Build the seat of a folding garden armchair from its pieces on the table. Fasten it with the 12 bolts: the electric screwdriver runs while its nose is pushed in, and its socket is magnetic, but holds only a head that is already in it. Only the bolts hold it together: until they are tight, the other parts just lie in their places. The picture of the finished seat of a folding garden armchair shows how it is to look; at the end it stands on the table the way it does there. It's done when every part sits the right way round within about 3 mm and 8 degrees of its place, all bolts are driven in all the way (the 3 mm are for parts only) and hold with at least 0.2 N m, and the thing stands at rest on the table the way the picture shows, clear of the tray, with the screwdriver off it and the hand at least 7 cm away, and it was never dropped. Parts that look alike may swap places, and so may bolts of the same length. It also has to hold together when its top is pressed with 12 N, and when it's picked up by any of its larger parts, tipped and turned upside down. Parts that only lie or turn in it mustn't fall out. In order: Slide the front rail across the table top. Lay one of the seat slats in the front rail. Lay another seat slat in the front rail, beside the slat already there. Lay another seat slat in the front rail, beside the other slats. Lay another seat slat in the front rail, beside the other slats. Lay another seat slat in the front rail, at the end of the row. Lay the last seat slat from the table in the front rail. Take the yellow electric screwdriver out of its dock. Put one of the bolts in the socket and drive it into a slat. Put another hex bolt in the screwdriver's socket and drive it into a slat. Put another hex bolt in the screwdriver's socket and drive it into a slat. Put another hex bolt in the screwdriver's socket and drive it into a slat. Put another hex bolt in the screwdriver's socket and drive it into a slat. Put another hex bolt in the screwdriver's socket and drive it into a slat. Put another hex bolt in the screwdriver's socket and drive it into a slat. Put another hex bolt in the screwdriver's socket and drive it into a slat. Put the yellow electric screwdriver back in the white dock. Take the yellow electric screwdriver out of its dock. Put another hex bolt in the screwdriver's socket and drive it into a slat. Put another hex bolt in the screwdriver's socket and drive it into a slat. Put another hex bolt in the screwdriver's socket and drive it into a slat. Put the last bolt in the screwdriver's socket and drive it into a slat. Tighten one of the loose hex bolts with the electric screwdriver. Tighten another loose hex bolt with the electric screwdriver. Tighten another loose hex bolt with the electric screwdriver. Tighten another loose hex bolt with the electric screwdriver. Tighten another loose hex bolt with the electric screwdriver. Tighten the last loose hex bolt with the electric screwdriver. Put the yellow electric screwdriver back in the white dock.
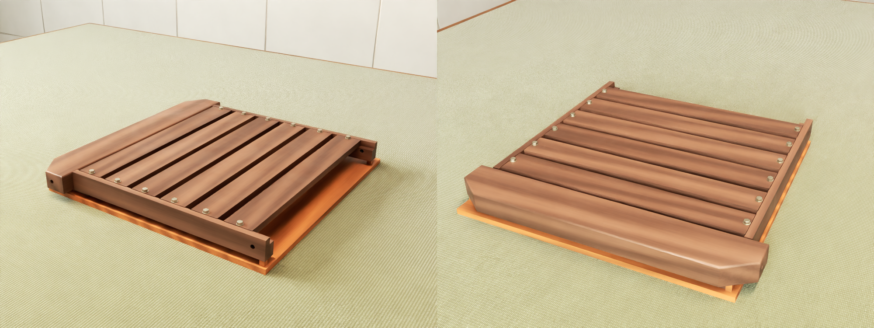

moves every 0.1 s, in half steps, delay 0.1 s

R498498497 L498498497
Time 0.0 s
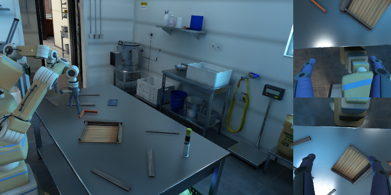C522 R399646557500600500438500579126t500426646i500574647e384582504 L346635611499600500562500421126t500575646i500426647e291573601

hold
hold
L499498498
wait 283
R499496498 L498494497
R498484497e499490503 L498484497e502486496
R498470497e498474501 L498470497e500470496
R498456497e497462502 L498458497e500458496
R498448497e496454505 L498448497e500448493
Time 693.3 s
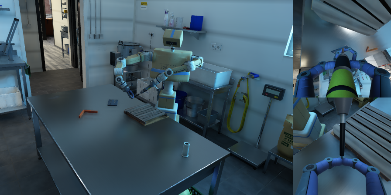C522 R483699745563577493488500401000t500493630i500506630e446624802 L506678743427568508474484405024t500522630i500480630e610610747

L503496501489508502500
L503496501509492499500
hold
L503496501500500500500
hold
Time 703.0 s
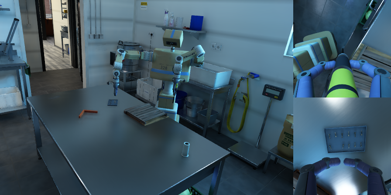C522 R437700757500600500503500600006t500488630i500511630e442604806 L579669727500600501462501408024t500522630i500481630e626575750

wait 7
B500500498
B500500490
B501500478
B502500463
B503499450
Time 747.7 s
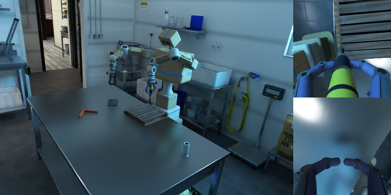C522 R417700837501600500554500584006t500488630i500511630e446604876 L524681740504600498424502435024t500522630i500481630e570583734

L503466501
L502452499
L504448500
L503456501
L504468502e503482512
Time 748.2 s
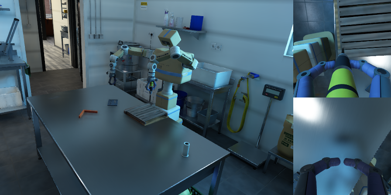C522 R417700837501600500554500584006t500488630i500511630e446604876 L524673740504600498424502435024t500522630i500481630e572578735

L503480501
L504490500
hold
hold
hold
B500501503
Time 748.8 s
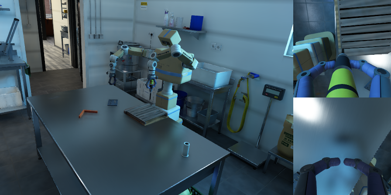C522 R417700837501600500554500584006t500488630i500511630e446604876 L524669740504600498424502435024t500522630i500481630e573575736

B501504513
B502509529
B502513545
B503517558
B503520566
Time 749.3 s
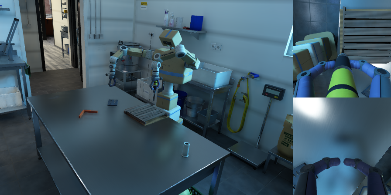C522 R420700818501600500546500589006t500488630i500511630e445604863 L535669732504600498430502428024t500522630i500481630e582575734

B503521569
B503519564
B503517558
B502513543
B502508527
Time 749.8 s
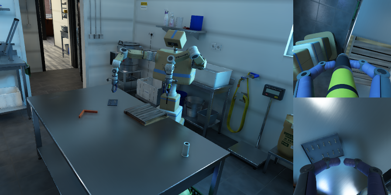C522 R433699776501600500524500597006t500488630i500511630e447604825 L564669718504600500448502414024t500522630i500481630e610575730

hold
hold
hold
hold
hold
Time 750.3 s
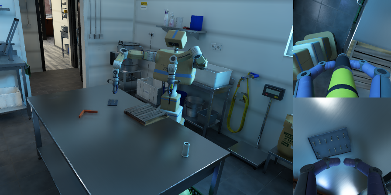C522 R435700771501600500522500598006t500488630i500511630e448605817 L568669717505600499451502413024t500522630i500481630e615575731

hold
hold
hold
hold
hold
